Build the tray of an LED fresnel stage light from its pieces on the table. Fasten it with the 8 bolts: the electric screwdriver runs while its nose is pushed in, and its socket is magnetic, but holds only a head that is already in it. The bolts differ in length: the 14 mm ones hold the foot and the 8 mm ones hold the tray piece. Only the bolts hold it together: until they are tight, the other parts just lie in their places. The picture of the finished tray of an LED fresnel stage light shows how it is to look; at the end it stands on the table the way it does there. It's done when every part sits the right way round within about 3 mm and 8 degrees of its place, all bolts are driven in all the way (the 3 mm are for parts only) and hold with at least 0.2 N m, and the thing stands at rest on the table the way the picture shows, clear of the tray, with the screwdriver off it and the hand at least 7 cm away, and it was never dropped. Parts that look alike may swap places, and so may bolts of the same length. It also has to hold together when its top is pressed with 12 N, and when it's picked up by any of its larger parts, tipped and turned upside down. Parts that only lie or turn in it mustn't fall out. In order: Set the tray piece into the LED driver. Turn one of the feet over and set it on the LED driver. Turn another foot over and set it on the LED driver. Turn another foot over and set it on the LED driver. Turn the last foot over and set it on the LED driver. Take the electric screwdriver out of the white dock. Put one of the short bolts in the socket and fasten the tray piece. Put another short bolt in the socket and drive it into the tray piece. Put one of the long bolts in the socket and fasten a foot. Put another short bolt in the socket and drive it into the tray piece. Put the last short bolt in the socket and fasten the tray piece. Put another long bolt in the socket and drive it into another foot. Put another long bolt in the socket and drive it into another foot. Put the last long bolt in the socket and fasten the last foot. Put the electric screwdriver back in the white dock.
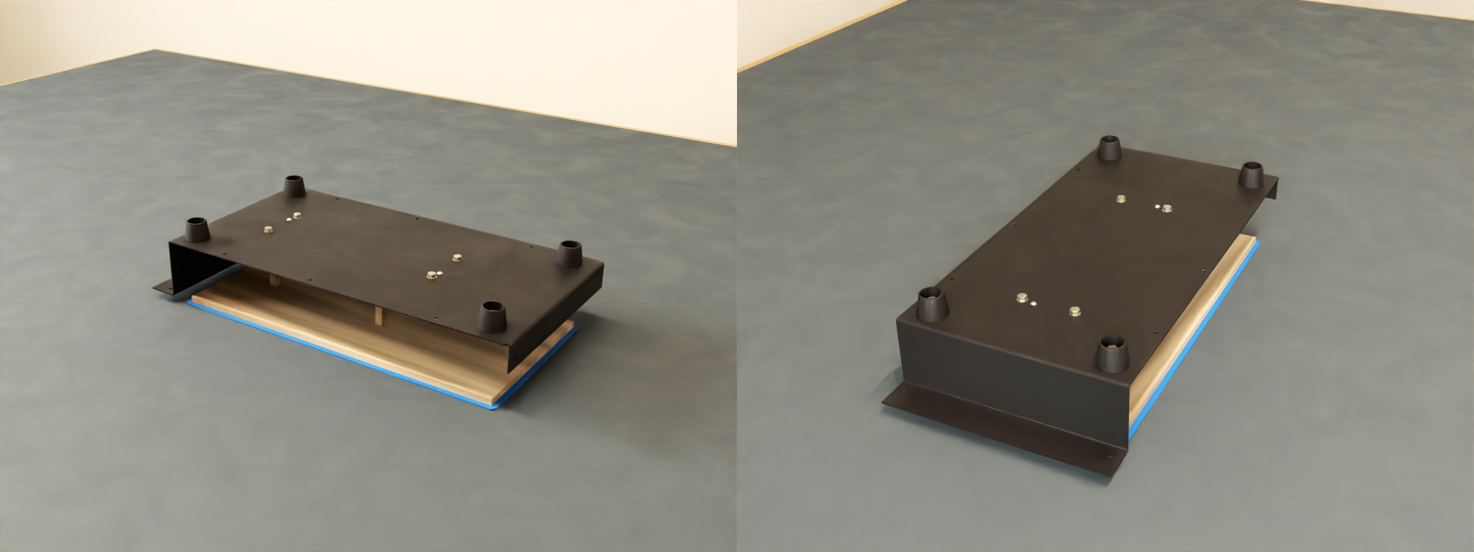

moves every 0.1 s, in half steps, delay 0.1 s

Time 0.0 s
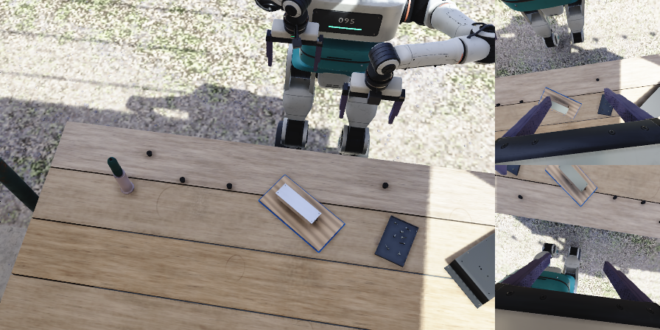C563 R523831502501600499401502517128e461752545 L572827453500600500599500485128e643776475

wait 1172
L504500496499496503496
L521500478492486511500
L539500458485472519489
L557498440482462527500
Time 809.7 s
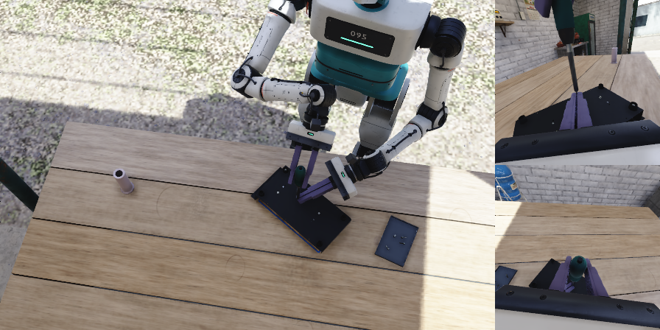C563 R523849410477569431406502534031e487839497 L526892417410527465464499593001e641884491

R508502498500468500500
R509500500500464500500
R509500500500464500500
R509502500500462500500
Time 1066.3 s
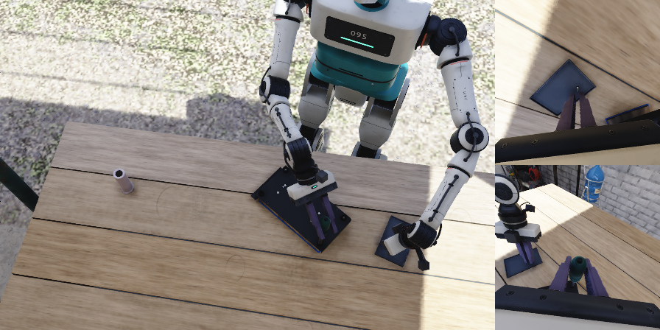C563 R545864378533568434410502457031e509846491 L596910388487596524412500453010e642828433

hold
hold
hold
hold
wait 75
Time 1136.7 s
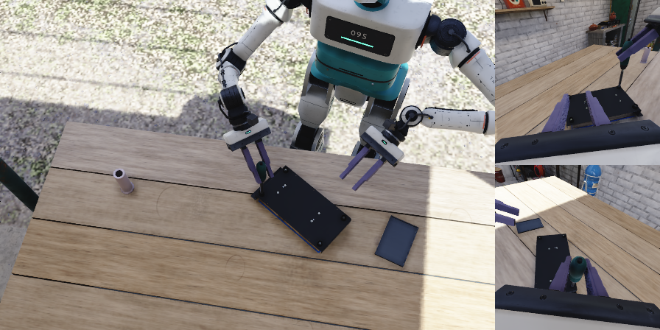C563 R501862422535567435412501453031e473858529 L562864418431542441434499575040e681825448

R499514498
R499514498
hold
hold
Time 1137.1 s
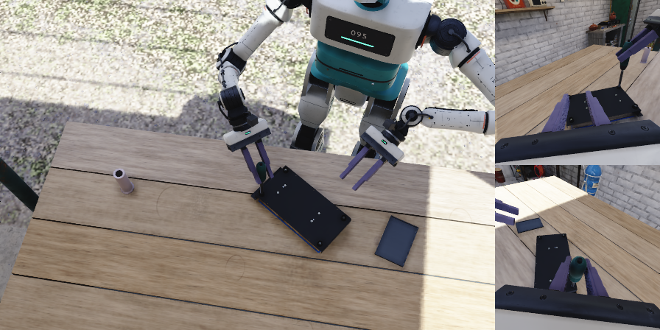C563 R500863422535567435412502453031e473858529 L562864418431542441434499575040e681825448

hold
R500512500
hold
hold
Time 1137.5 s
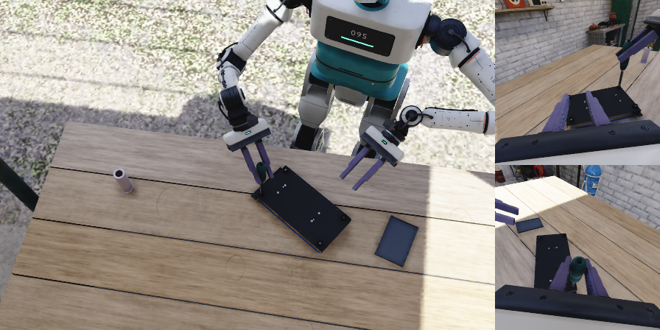C563 R501863422535567435412501453031e473858529 L562864418431542441434499575040e681825448

R499512498
R499514498
hold
hold
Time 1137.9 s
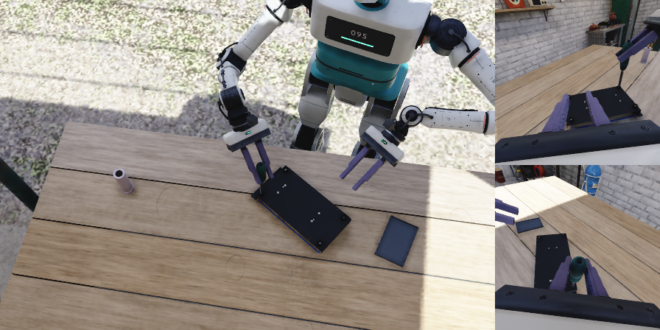C563 R500863422536567435412502453031e473858529 L562864418431542441434499575040e681825448

hold
hold
hold
hold
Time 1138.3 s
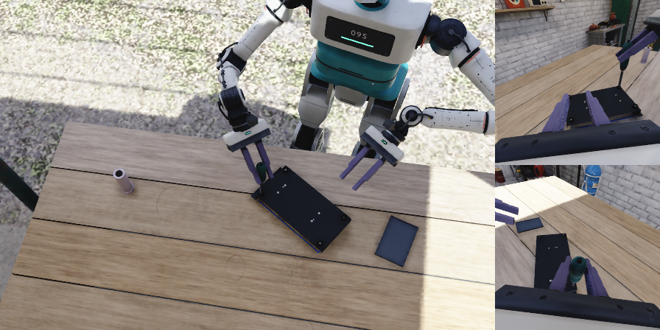C563 R500863422536567435412502453031e473858529 L562864418431542441434499575040e681825448

hold
hold
R502514499
hold
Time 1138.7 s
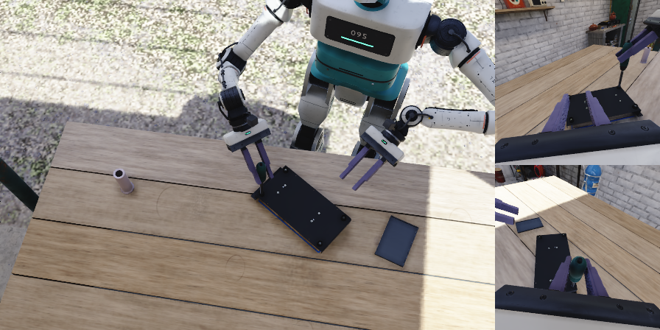C563 R500863422535567435412502453031e473858529 L562864418431542441434499575040e681825448

hold
R499512498
hold
hold
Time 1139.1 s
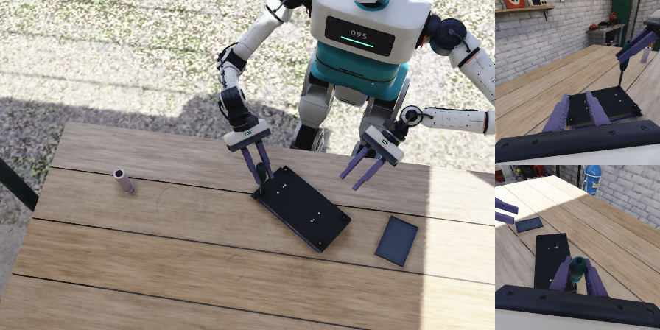C563 R501863422535567435412501453031e473858529 L562864418431542441434499575040e681825448

hold
R500514500
hold
hold
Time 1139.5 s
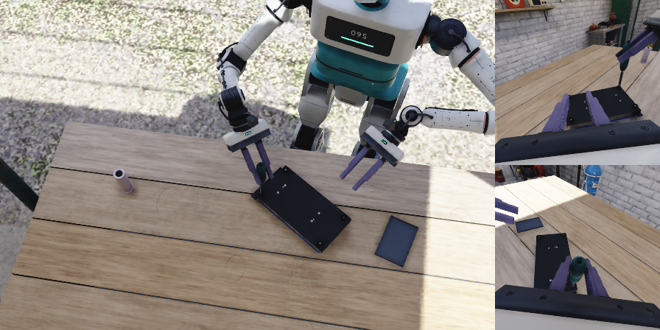C563 R501864422535567435412501453031e473859529 L562864418431542441434499575040e681825448

hold
hold
hold
hold
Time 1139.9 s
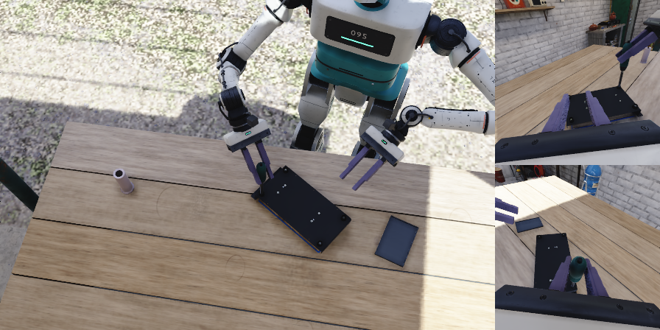C563 R501864422535567435412501453031e473859529 L562864418431542441434499575040e681825448

R499514498
hold
hold
hold
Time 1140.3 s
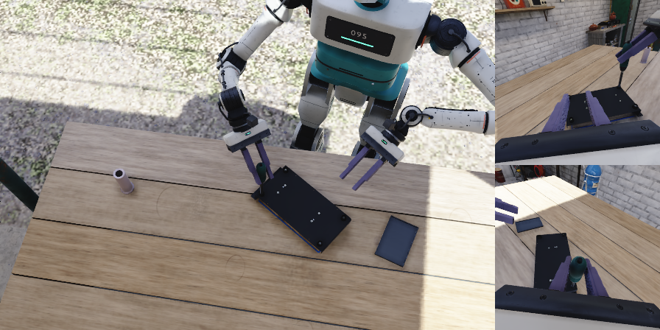C563 R500864422536567435412502453031e473859529 L562864418431542441434499575040e681825448

hold
hold
hold
hold
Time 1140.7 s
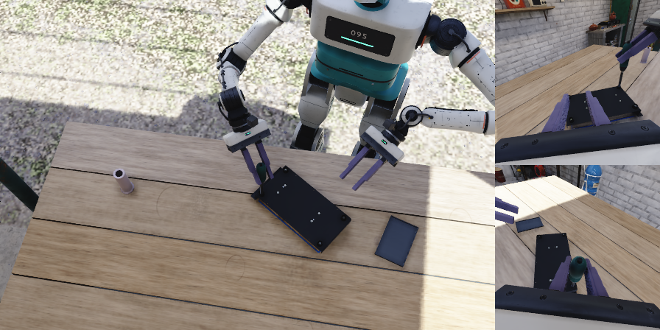C563 R501864422536567435412501453031e473859529 L562864418431542441434499575040e681825448

R499514498
hold
Re459466521
hold
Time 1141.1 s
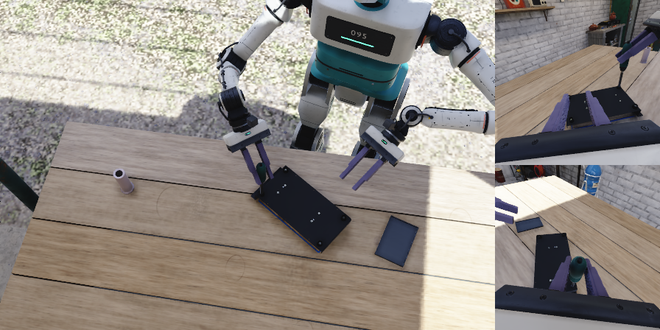C563 R501864422535567435412501453031e473859529 L562864418431542441434499575040e681825448

hold
hold
hold
hold
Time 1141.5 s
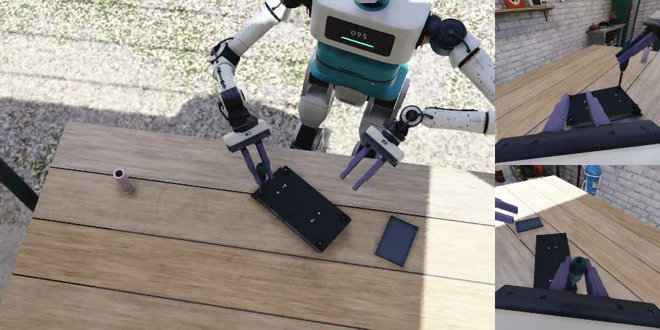C563 R501864422535567435412501453031e468854532 L562864418431542441434499575040e681825448

hold
hold
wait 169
R500508500
R500488500
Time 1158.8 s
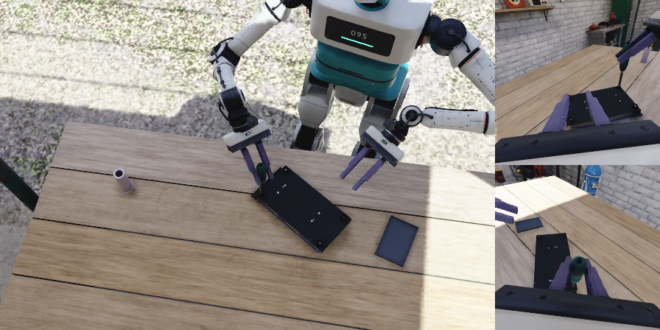C563 R501864422535567435412501453031e468854532 L562864418431542441434499575040e681825448

R496466500502502499500
R466454499502508499500
R435450499504516500500
R411470502505522502500
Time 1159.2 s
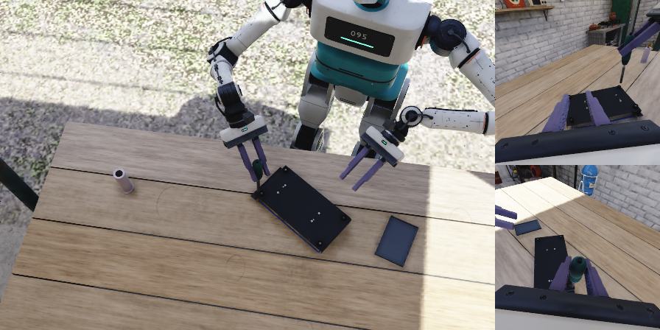C563 R493856421532569434409503459031e465849530 L562864418431542441434499575040e681825448

R399484504504524503500
R394488507504526503500
R393488509503526501500
R394488508503526501500
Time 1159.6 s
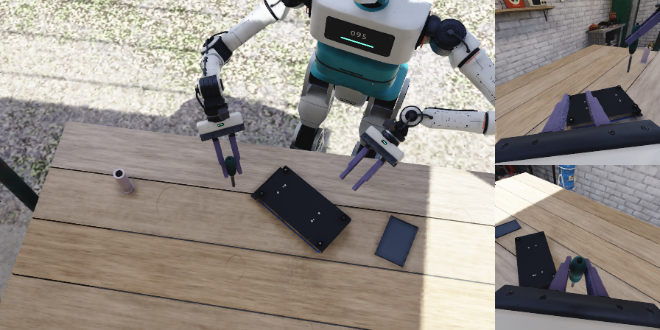C563 R471853423518571432403503477031e461845533 L562864418431542441434499575040e681825448

R396490507503526501500
R397490509503526501500
R400488510501526502500
R399486513499526503500
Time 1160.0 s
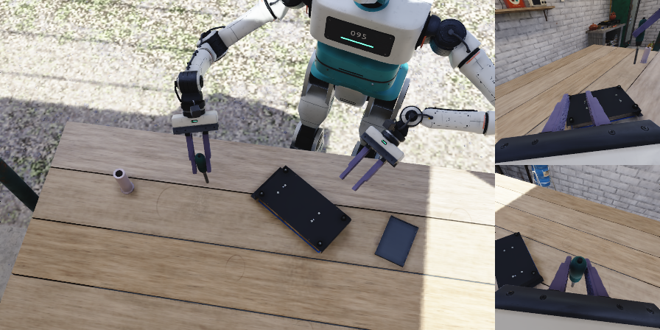C563 R451851424507572431400503493031e459841534 L562864418431542441434499575040e681825448

R397486514501526502500
R393484514501526502500
R393486514499526503500
R394486517496526502500
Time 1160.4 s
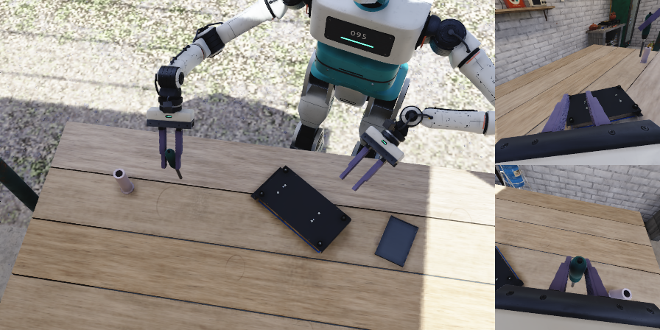C563 R427848427493572431401502513031e456837535 L562864418431542441434499575040e681825448

R395486519496526502500
R396486521497524504500
R397486518497524504500
R396488521496526502500
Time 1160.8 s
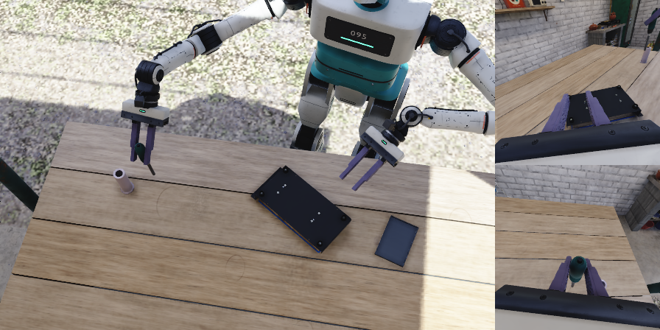C563 R401845431478570432406502533031e455831533 L562864418431542441434499575040e681825448

R399488522495526503500
R406488523495524503500
R418490519495522503500
R439502513496516502500
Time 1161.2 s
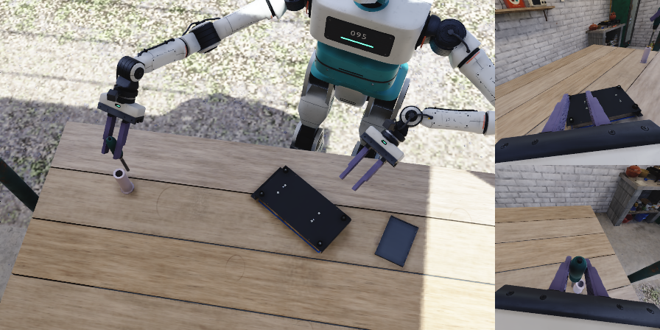C563 R382843436467568435412503547031e454826530 L562864418431542441434499575040e681825448

R463516507499510503500
R484514504
hold
hold
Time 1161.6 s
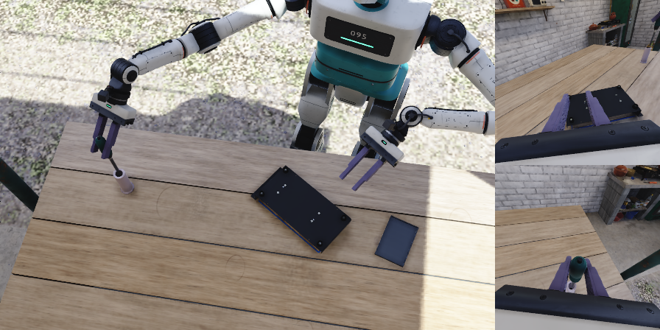C563 R375846437462567436415502553031e454824528 L562864418431542441434499575040e681825448

hold
hold
hold
R500498500
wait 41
R500500500
R501512497
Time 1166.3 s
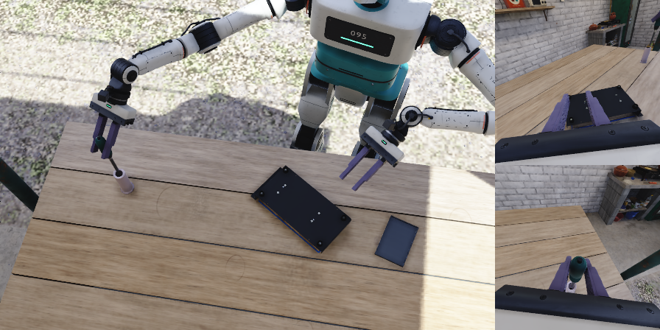C563 R375846437462567436415502553031e455824528 L562864418431542441434499575040e681825448

R502528495
R502546495
R503558496
R502562499
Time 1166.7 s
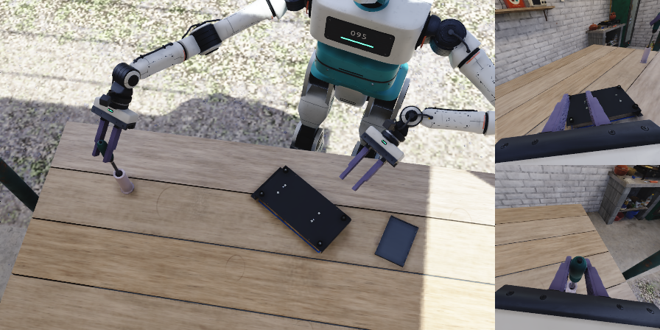C563 R375853436462567436415502553031e455828529 L562865418431542441434499575040e681825448

R500562500
R501558502
R501554502
R501544502
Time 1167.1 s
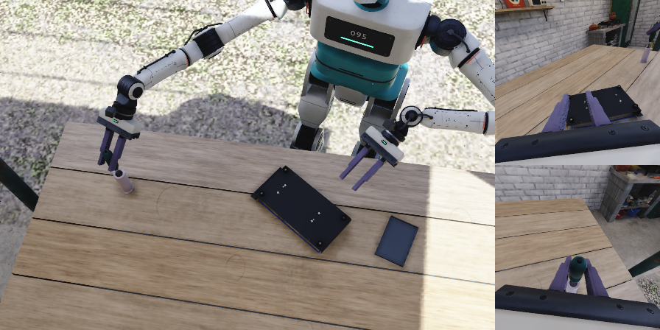C563 R376867436462567436415502553031e457833529 L562865418431542441434499575040e681825448

R502532499
R502516499
hold
hold
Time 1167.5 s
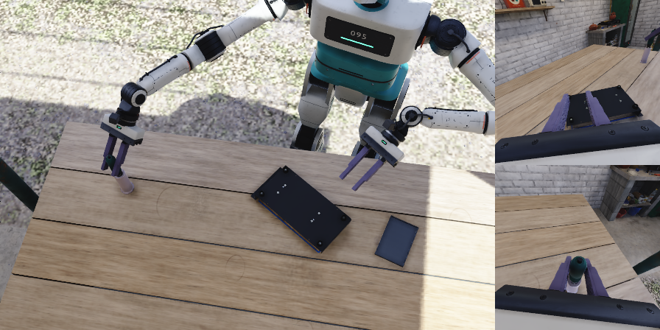C563 R376873436462567436415502553031e458835529 L562864418431542441434499575040e681825448

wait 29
R500500500
R500502500
R500504500
R501506502
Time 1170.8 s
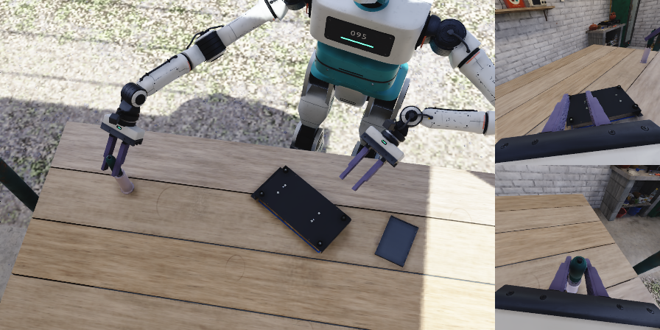C563 R376874436462567436415502553031e458835529 L562864418431542441434499575040e681825448

R501508502
R501508502
R500508500
R500506500
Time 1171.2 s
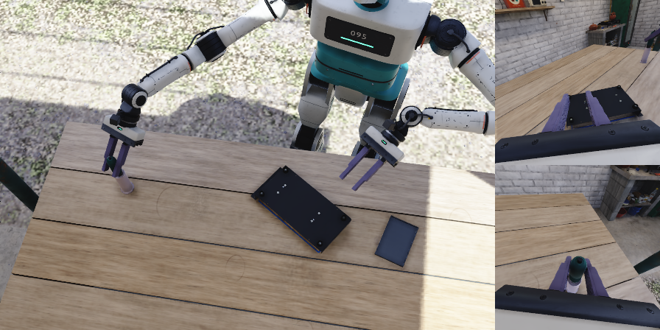C563 R376875436462567436415502553031e458836529 L562864418431542441434499575040e681825448

R500506500
hold
R500504500
R500506500
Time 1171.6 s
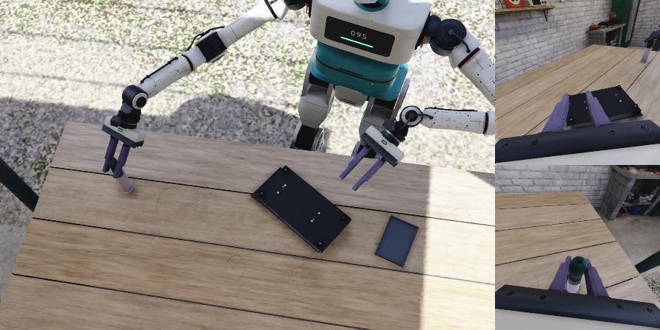C563 R376877436462567436415502553031e458836529 L562864418431542441434499575040e681825448

R500508500
R500498500
hold
hold
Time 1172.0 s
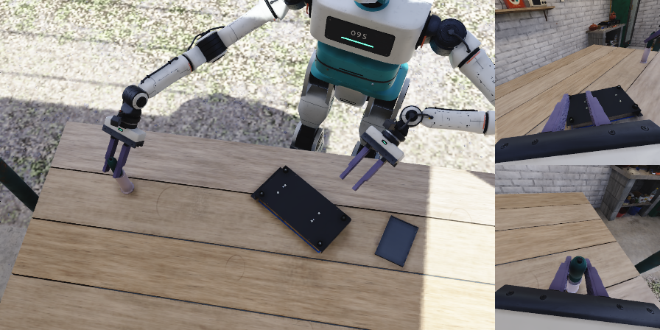C563 R376877436462567436415502553031e458836529 L562864418431542441434499575040e681825448

hold
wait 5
R499500498500500500517
hold
hold
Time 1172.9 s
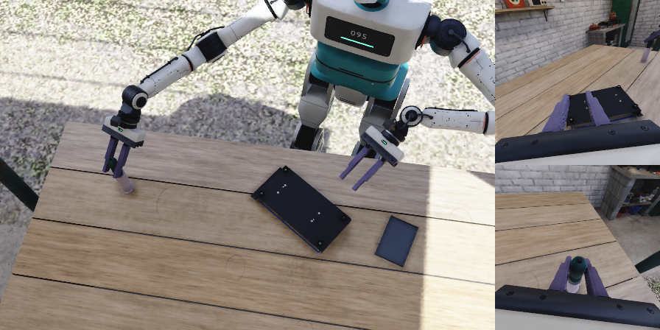C563 R376877436462567436415502553031e458836529 L562864418431542441434499575040e681825448

hold
hold
hold
R503498505
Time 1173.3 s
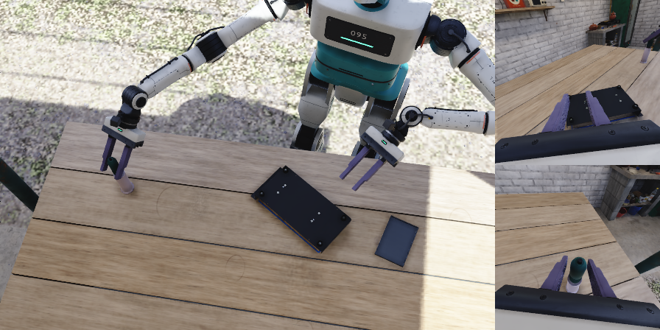C563 R376877436462567436415502553048e458836528 L562864418431542441434499575040e681825448

R508484516
R517470529500500500503
R523458538
R527454540499500498504
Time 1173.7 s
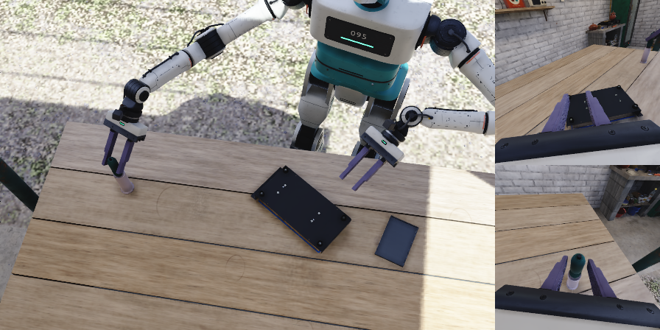C563 R378872440462567436415502553048e457838534 L562864418431542441434499575040e681825448

R529454539
R526460534
R519468529
R513478522
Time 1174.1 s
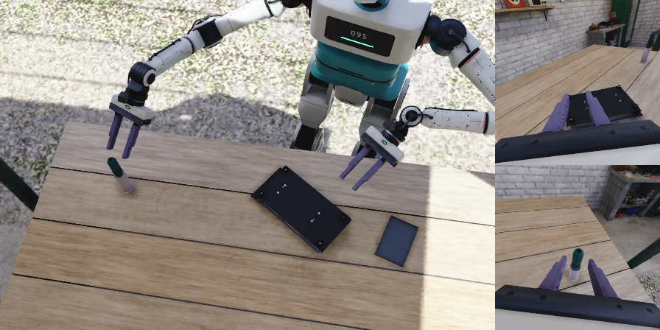C563 R384862449462567436415502553052e455840549 L562864418431542441434499575040e681825448

R506490513
hold
hold
hold
